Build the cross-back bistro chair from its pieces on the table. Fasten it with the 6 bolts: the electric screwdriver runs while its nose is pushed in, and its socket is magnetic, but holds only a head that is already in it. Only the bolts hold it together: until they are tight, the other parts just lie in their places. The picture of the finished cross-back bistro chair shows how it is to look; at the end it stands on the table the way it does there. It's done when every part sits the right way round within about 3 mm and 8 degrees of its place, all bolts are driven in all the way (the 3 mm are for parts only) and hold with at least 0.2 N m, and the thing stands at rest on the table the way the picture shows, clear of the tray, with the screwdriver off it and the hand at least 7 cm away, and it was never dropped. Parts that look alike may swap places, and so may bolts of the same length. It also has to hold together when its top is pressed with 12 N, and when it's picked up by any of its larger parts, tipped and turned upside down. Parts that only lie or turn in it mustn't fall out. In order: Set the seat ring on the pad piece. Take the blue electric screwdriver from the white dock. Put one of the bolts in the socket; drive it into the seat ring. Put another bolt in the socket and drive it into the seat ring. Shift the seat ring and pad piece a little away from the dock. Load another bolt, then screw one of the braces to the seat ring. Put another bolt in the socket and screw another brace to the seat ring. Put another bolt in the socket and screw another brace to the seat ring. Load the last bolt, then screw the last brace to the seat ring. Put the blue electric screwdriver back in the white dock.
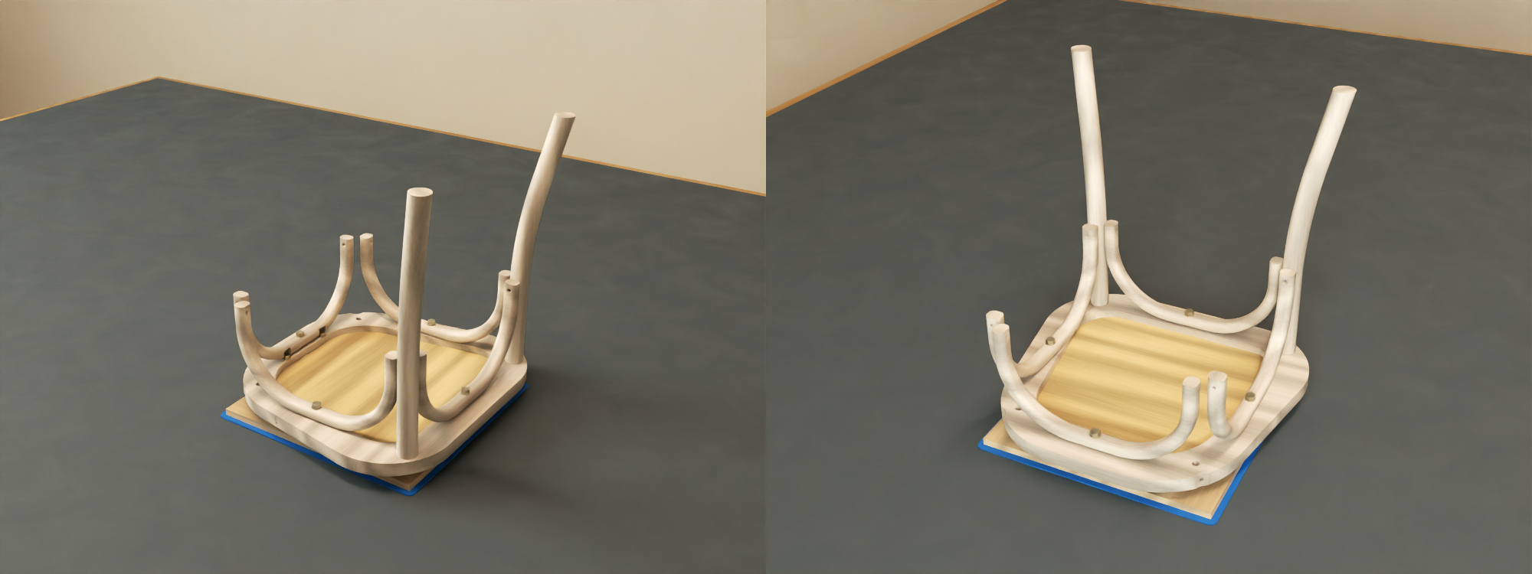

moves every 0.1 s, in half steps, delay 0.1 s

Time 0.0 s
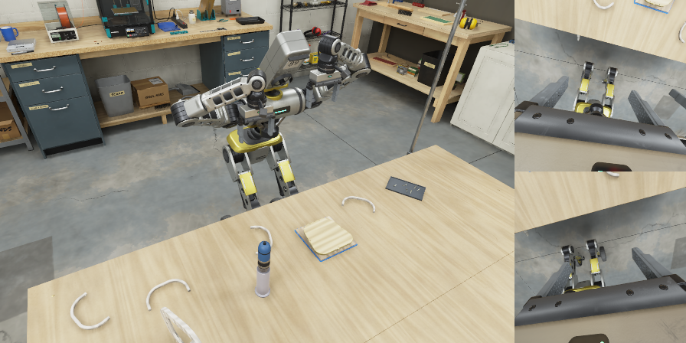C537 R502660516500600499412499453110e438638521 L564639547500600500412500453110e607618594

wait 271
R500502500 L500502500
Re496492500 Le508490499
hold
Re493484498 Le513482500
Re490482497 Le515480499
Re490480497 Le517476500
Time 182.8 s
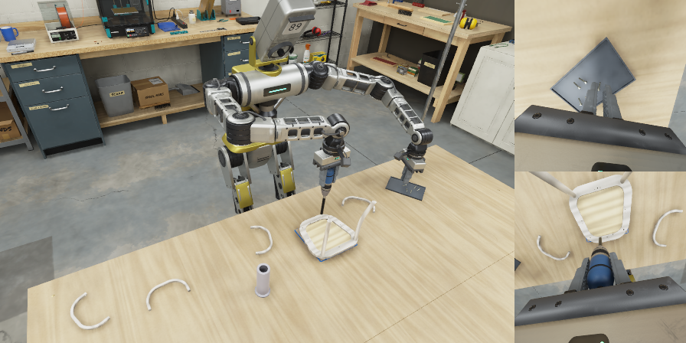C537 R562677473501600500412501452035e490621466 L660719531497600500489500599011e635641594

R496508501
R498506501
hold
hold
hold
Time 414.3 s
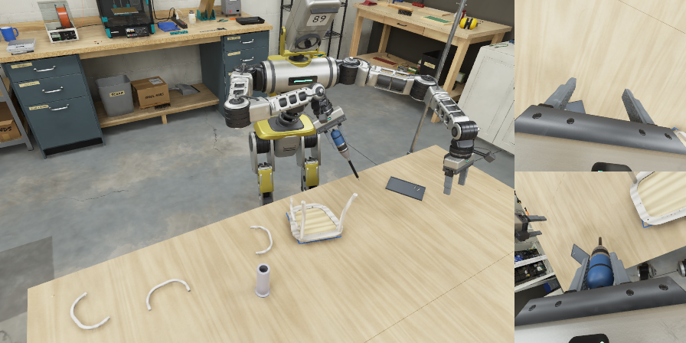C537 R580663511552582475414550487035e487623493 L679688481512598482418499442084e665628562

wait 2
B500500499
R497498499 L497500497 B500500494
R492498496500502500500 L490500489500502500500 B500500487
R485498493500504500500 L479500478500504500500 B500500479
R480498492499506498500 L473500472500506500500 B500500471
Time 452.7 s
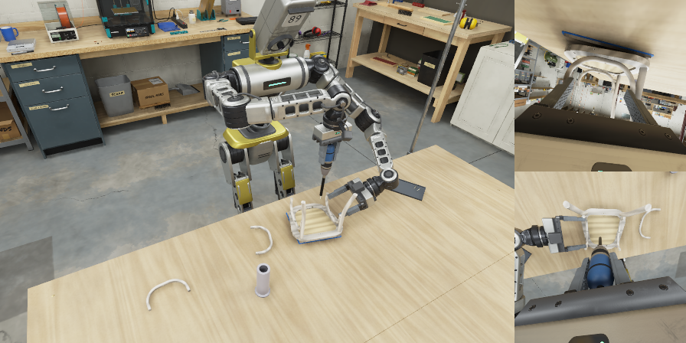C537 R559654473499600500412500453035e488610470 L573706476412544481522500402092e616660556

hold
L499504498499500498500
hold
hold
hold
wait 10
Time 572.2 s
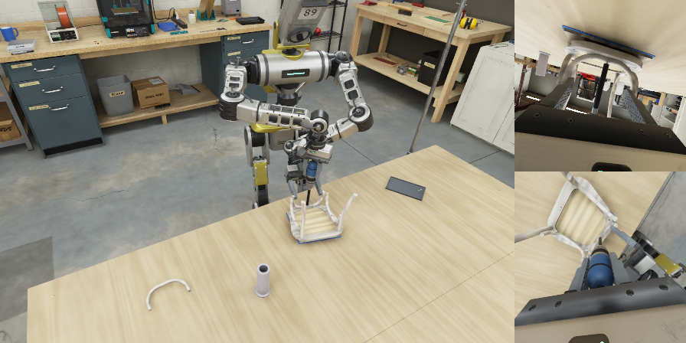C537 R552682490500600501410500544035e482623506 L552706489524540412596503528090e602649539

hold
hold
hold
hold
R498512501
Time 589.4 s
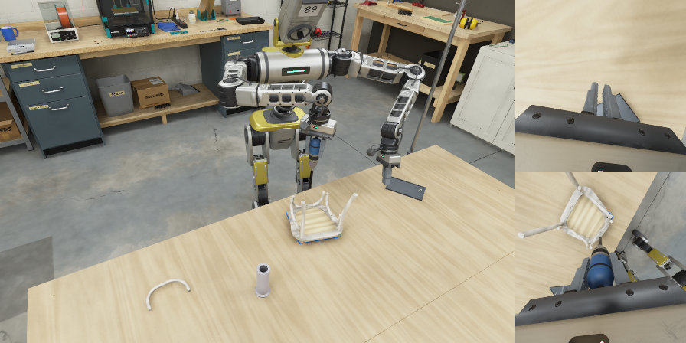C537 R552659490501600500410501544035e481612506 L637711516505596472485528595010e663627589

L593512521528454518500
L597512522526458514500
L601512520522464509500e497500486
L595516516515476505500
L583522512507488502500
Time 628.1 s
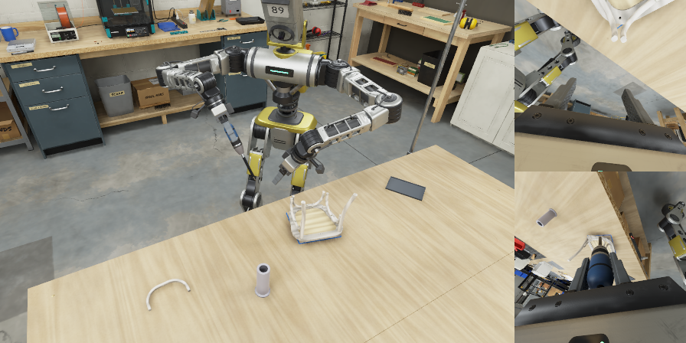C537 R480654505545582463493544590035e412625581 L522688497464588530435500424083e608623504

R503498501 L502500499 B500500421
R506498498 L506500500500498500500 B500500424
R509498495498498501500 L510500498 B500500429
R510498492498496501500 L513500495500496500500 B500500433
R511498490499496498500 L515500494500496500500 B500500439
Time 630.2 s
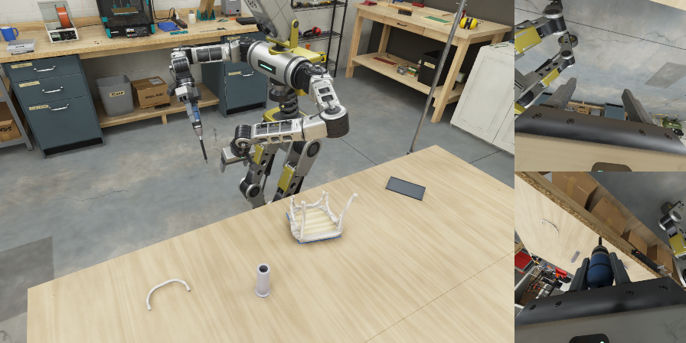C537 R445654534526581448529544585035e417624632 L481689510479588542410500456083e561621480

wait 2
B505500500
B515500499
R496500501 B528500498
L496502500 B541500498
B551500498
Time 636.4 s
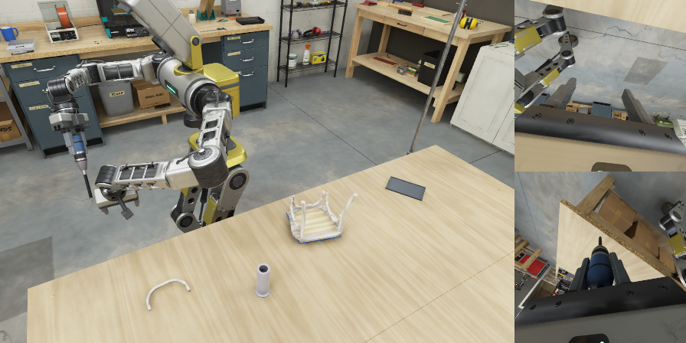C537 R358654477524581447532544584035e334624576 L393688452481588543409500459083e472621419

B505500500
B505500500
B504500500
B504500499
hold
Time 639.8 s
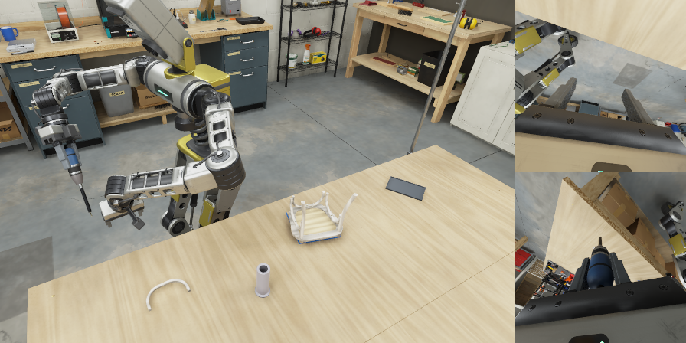C537 R361654459532581451519545587035e323625554 L399689439475589539416500446083e483622418

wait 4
L503500497
L511504490
L520508478499504503500
L529514462495518508500
L536516453490536514500
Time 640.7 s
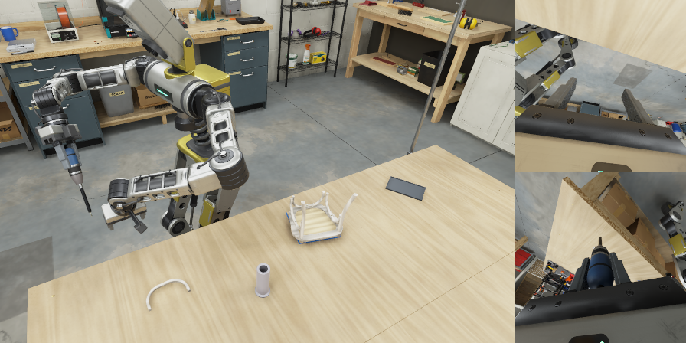C537 R361654459532581451519545587035e323625554 L402690436475589539414498449083e485622418

L535514455486548520500
L530512461485552523500
L527510464483556523500
L528510466483556523500
L528508471485556523500
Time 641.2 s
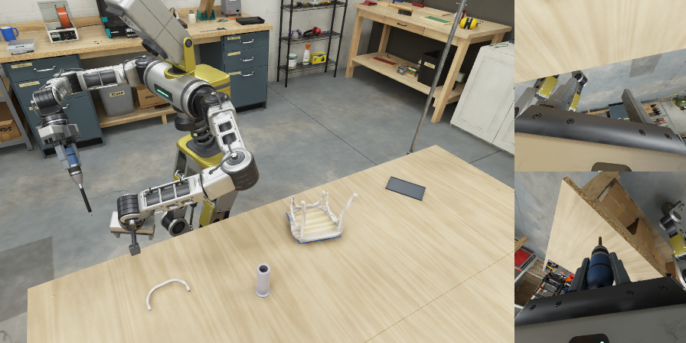C537 R361654459532581451519545587035e323625554 L411693425475589538403476493083e492624420

L526508473485556523500
L522508473484556525500e510498503
L521510475483556523500
L521508475485556523500
L519508476485556523500
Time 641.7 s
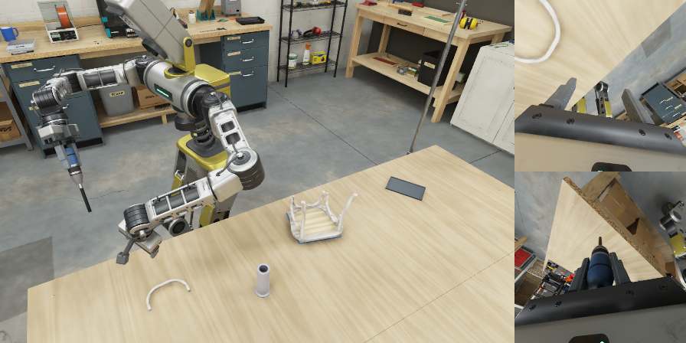C537 R361654459532581451519545587035e323625554 L417696418476589537421459546083e495625421

L519508476485556523500
L517508477483556523500
L519508476485556523500
L519506476485556523500
L520506473485556523500
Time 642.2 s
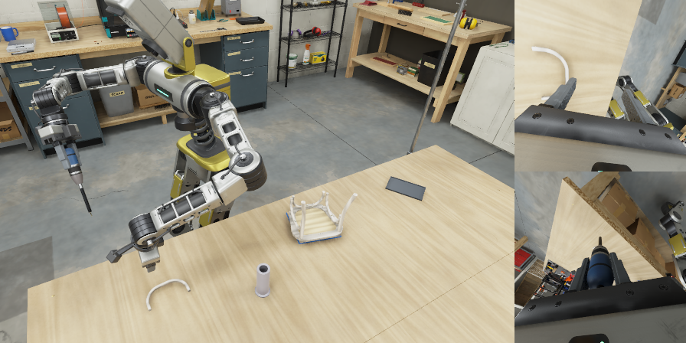C537 R361654459532581451519545587035e323625554 L423698411476590537465456583083e497626422

L520506473485556523500
L521508475485558523500
L521508475485558523500e503496501
L523508475485556523500
L524508472485556523500
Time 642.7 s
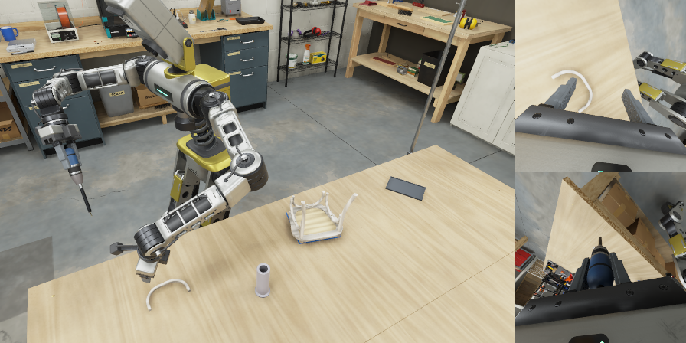C537 R361654459532581451519545587035e323625554 L428700404477590537521468592083e498627422

L527512469485556523500
L528512466485556523500
L530514466485558523500
L529514464485556523500
L534520460486548520500
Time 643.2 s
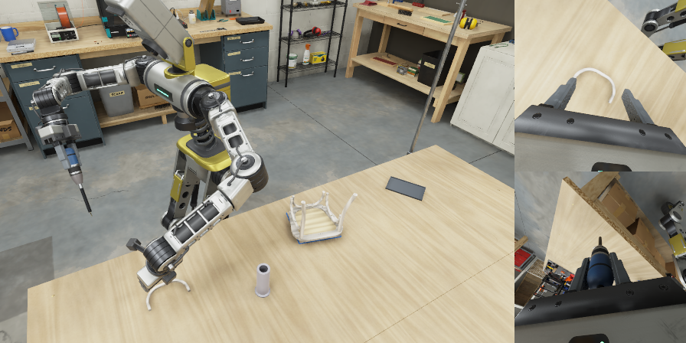C537 R361654459532581451519545587035e323625554 L436703396477590536570490571083e498628423

L535524457488538515500
L523526470494522507500
L510522486
L502512495
hold
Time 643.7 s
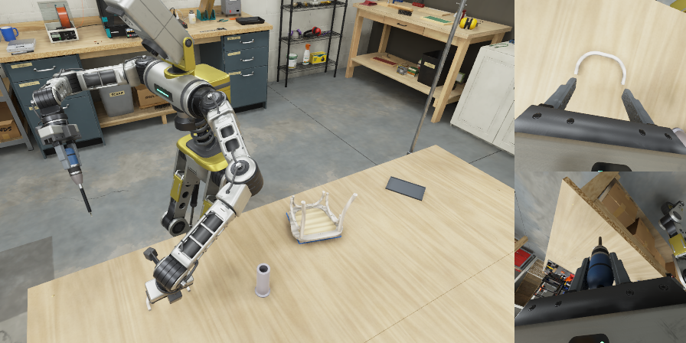C537 R361654459532581451519545587035e323625554 L442709388477591536585500553083e495632422

hold
hold
hold
hold
hold
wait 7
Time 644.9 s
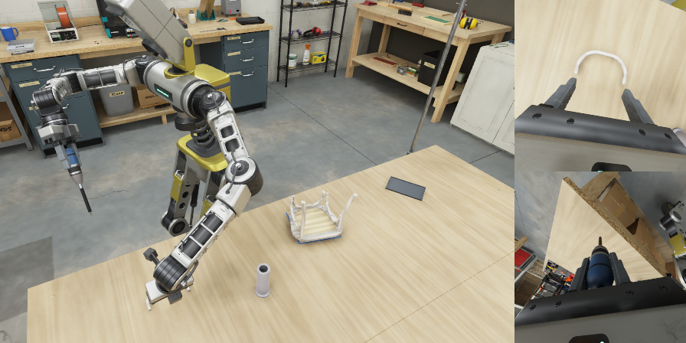C537 R361654459532581451519545587035e323625554 L442709388477591536585500553083e494632422

hold
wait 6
L499502503
L496506508
L493512515
L487524524501500502500
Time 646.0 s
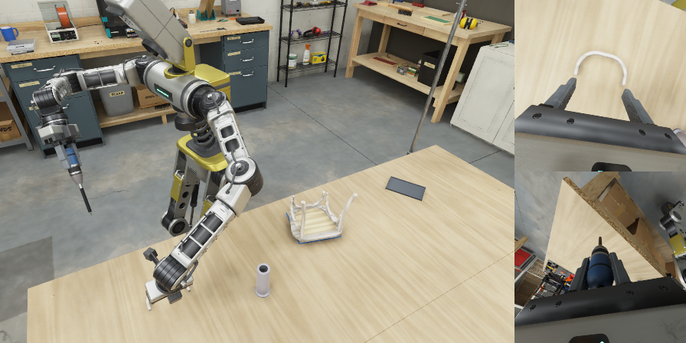C537 R361654459532581451519545587035e323625554 L442709389477591536585500553083e494632422

L485534529e496504500
L487546524
L491552516
L497548510
L501534504
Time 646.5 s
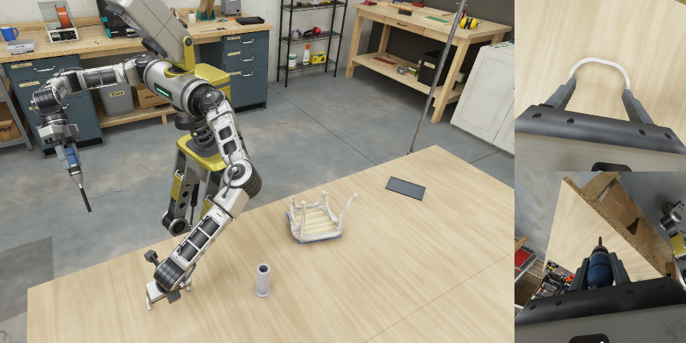C537 R361654459532581451519545587035e323625554 L439720395477590536585501553083e493635422

L501520502
L500510500500500500515
hold
hold
hold
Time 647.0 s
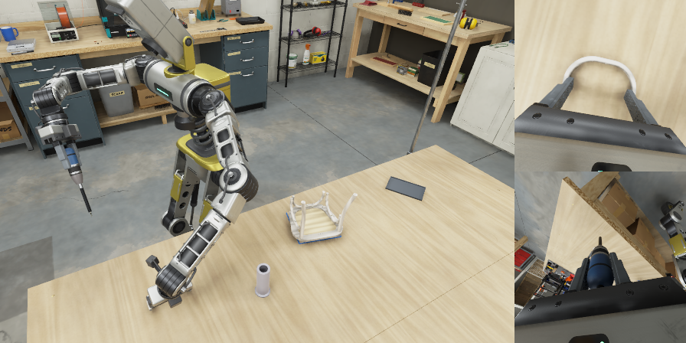C537 R361654460532581451519545587035e323625554 L439725395477590536585500553091e491637422

hold
hold
hold
hold
hold
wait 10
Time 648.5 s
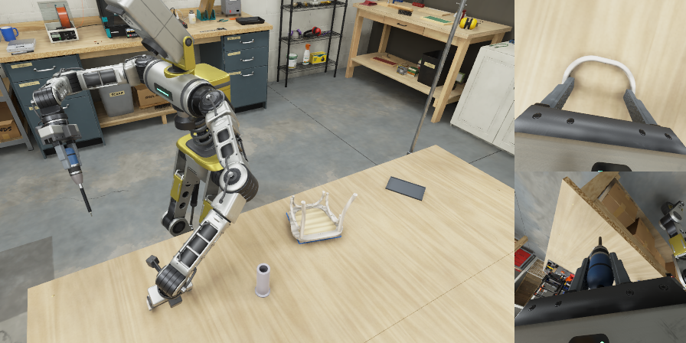C537 R361654460532581451519545587035e323625554 L439725395477590536585500553090e491637422

hold
hold
hold
hold
hold
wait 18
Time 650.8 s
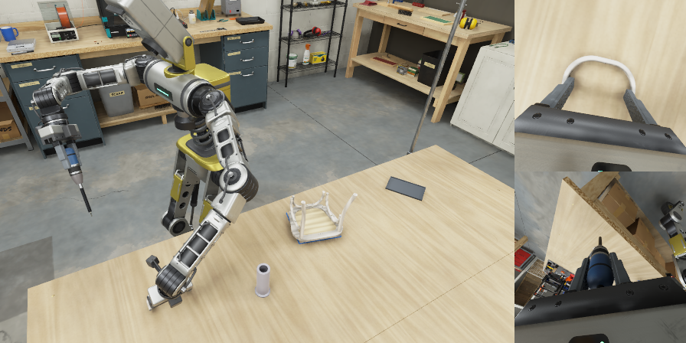C537 R361654460532581451519545587035e323625554 L439725395477590536585500553090e491637422

hold
hold
hold
hold
hold
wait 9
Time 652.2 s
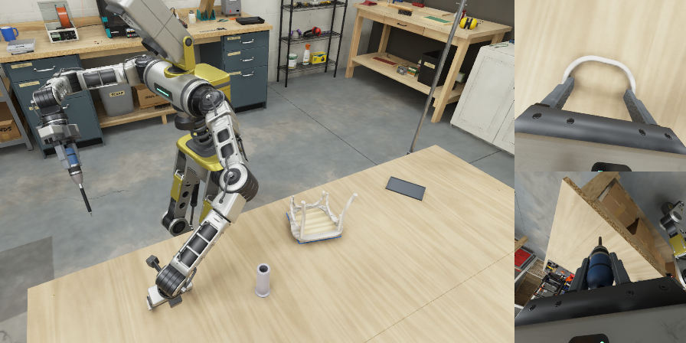C537 R361654460532581451519545587035e323625554 L439725395477590536585500553090e491637422

hold
hold
hold
hold
hold
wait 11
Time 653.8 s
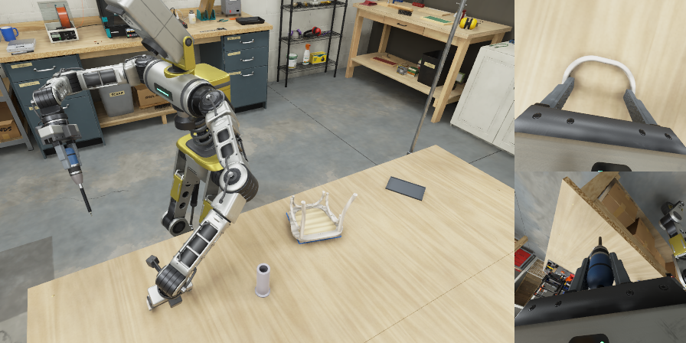C537 R361654460532581451519545587035e323625554 L439725395477590536585500553090e491637422

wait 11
L499498498
L499486498
L496468501499498498500
L492444514500488494500
L486426526498474488500
L480424539498460482500
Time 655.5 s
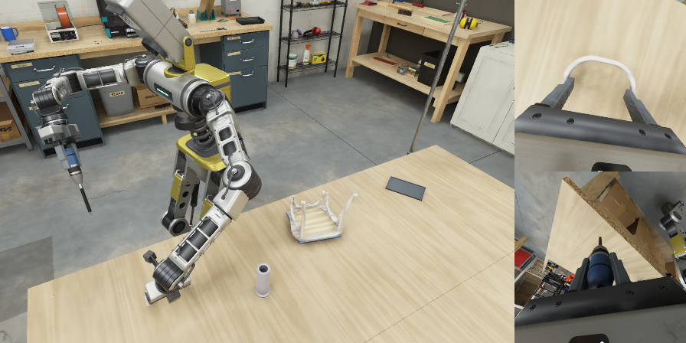C537 R361654459532581451519545587035e323625554 L438718396478591535583498556090e494634423

L476432549499450479500
L476440551499446479500
L477444547499444479500
L476446545497442480500
L475446541496440482500
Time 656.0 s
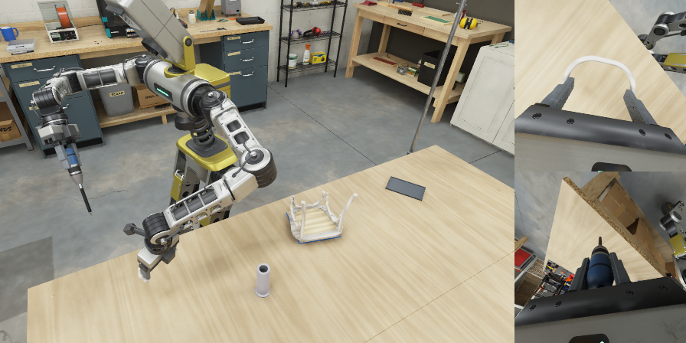C537 R361654459532581451519545587035e323625554 L432700408481595524549488586090e504625425

L478448540496440484500
L483450540496440484500
L481450541495440487500
L478448540494440489500e484484491
L478446544494440489500
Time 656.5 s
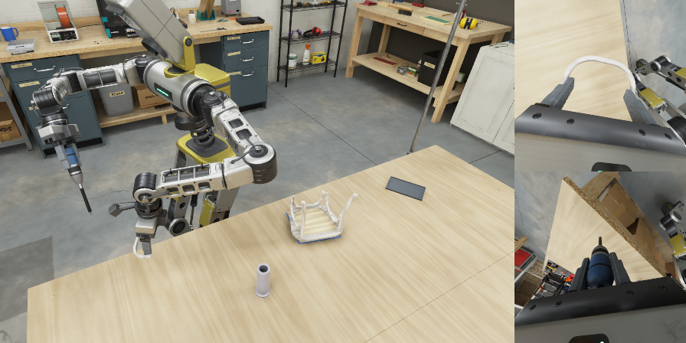C537 R361654459532581451519545587035e323625554 L426686419486599510494489599090e504622425

L476444549493440492500
L472442553493442494500
L472436553493444494500
L473434555494456496500e443474483
Re500504500 L475434554495470498500
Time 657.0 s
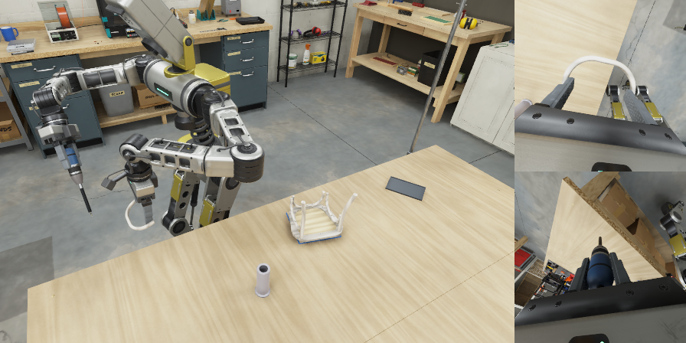C537 R361654459532581451519545587035e323624554 L419670432492600497443498582090e494619421

L481448541498484501500e457476492
L488468526500494500500
L494482513
L498496505
hold
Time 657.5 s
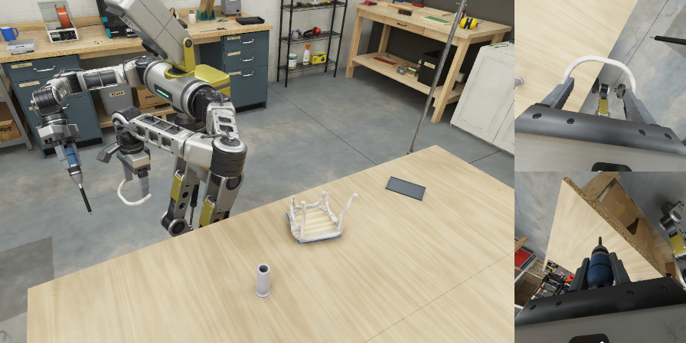C537 R361654459532581451519545587035e323625554 L414658442493600493432500573090e484613418

hold
hold
hold
B493500500
B479500500
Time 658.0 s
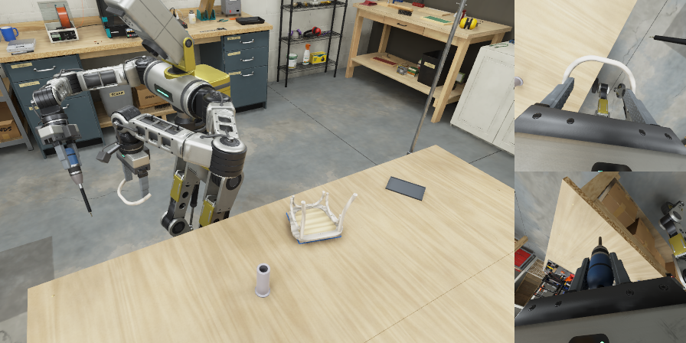C537 R361654459532581451519545587035e323625554 L414658442494600494432500573090e484613418

B464500499
B452500499
R501496504 B445500499
R501498502 B442500500
B445500500
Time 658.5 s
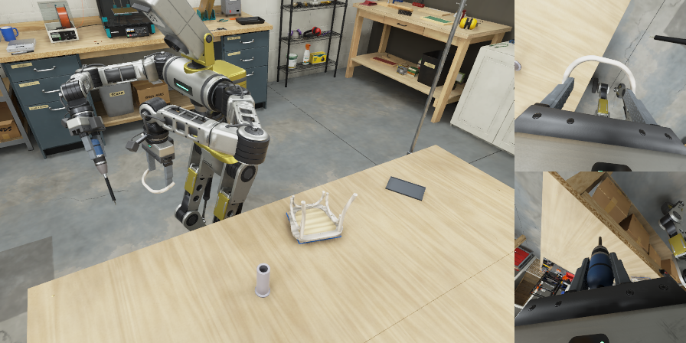C537 R378654475532581451520545587035e338625567 L431658457494600494432500573090e498613432

B453500499
R497500499 L497500499 B466500499
B481500500
R497500497 B495500502
R500500494 L503502497 B501500506
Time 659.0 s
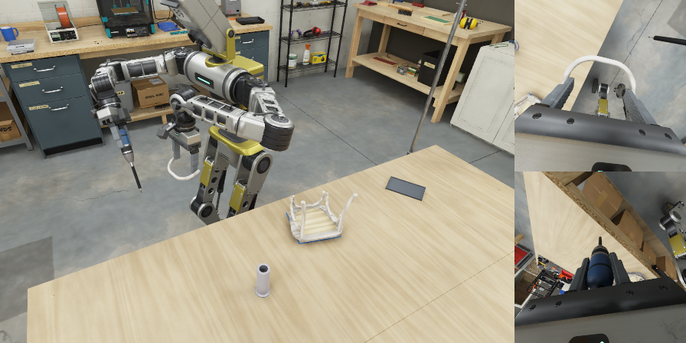C537 R392654489532581451520545587035e354626583 L445658471493600494432500573090e515613447

R505500492500498500500 L507500495502498499500 B502500509
R509498495 L510500498
R503496501 L503500501 B500500502
R493498505 L494500502 B499500501
B499500502
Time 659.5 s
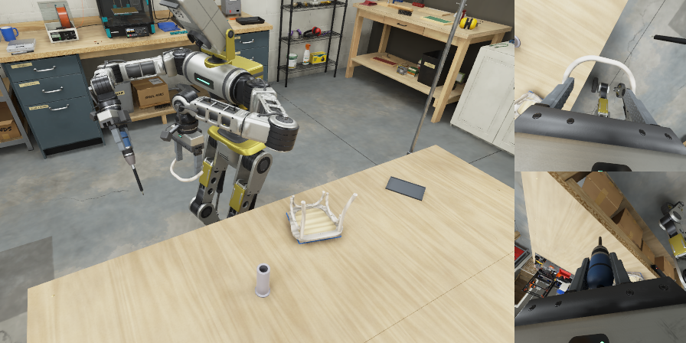C537 R394654486533581452517545588035e354625579 L447658469494600494430500572090e518614448

B499500504
R502498499 B500500505
R504498499 L502500499 B500500506
L504500499 B500500506
R504498499 B500500507
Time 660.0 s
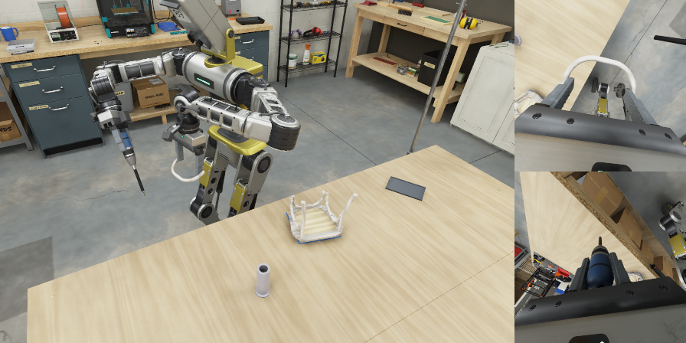C537 R395654485534581453516545588035e354626578 L449658469494600494429500570090e519614448

R503498497 L504500500 B500500509
R503498497499498498500 L504500499500498500500 B500500510
R503498497 L504500499 B500500510
B500500511
R502498499 L503500501 B500500512
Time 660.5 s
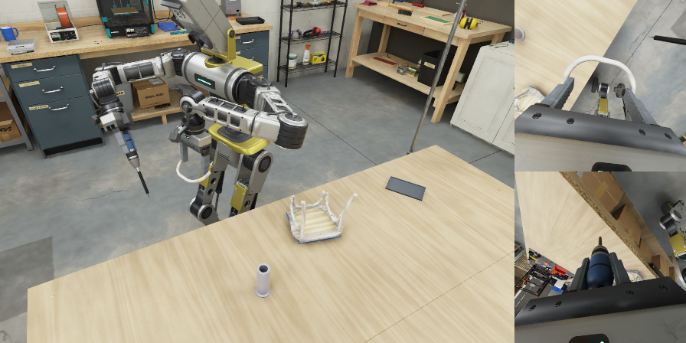C537 R399654481536581454512545589035e354626573 L453658468494600494426500567090e524614450

R502498499 B500500513
R504498499 L504500500 B500500514
R502498499500498500500 B500500514
R502498499 L502498499500498500500 B500500515
B500500515
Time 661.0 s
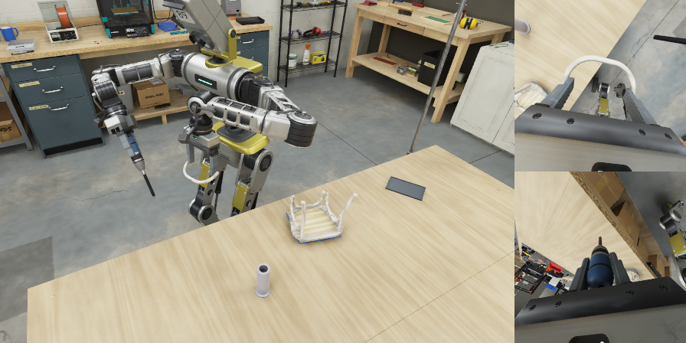C537 R404654477539581457507544589035e354626566 L459658467494600494423500563090e531614453

R501498497 L502500499 B500500516
B500500516
R502498499 L503500501 B500500517
L503500501 B500500517
R502498499 B500500518
